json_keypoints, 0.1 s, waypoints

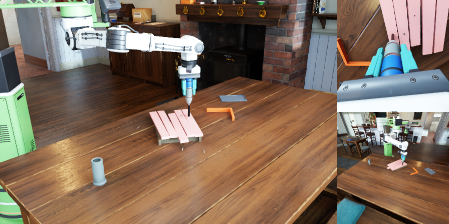R 838 -176 163, -1 1 -100, -100 -6 1, 35. Base. Camera 640 -1607 625, 6 93 -36, 100 -8 -3
{"arm": {"points": [838.8, -176.3, 282.7, 865.5, -173.9, 162.5, 810.6, -177.2, 162.8]}, "base": [0.0, 0.0, 0.000]}

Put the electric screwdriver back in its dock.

{"arm": {"points": [838.4, -176.5, 279.0, 848.2, -175.8, 159.0, 828.1, -177.0, 159.0]}, "base": [0.1, 0.0, 0.000]}
